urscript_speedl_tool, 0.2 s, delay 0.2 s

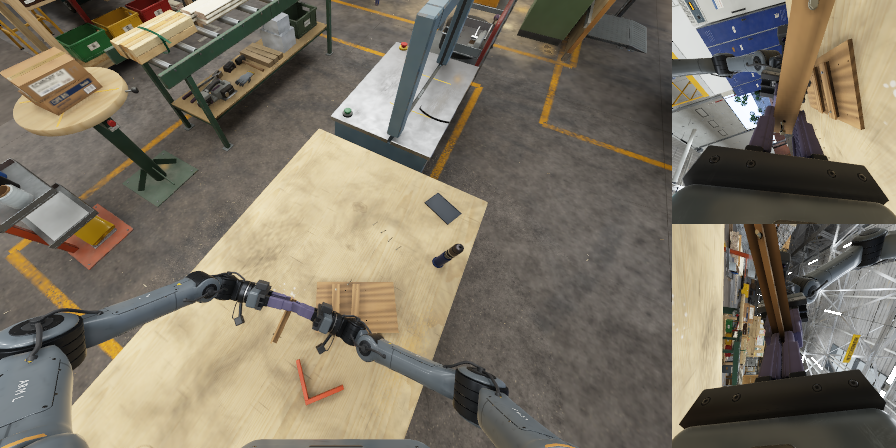R -132 768 78, -90 -24 35, 6 -89 -46, 6. L -152 763 86, 95 20 -22, -8 88 46, 28. Base. Head 0 64. Camera 931, 0 90 44, 100 0 0

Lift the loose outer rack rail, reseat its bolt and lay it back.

speedl(in_tool([0.000, 0.000, 0.000, 0.00, 0.00, 0.00]), a=5) # right
rq_move(237) # right
speedl(in_tool([0.000, 0.000, 0.000, 0.00, 0.00, 0.00]), a=5) # left
rq_move(255) # left
set_base([0.000, 0.000, 0.00])
set_head([0.00, 0.00])
